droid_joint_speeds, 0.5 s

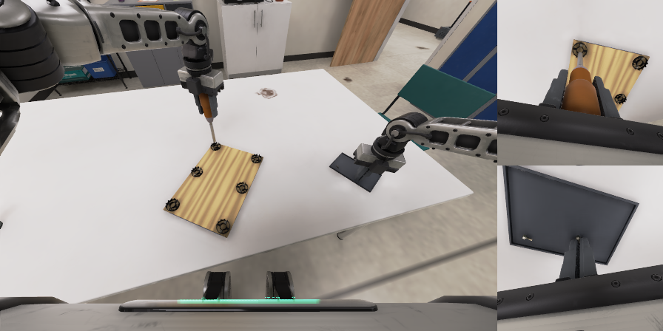R joints 85 65 -111 91 -93 64 46, 432 -379 15, 0 0 -100, -31 -95 0, 3. L joints 102 15 -114 55 -68 81 13, 576 128 173, -2 1 -100, -39 -92 0, 37. Torso joints 376. Base. Head 0 52. Camera 115 0 482, 62 0 -79, 0 -100 0

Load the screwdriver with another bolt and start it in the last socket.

[0.00, 0.00, 0.00, 0.00, 0.00, 0.00, 0.00, 1.00, -0.10, -0.10, 0.00, -0.21, -0.01, -0.02, -0.09, 0.76, 0.000, 0.000, 0.000, 0.000, 0.00, 0.00]
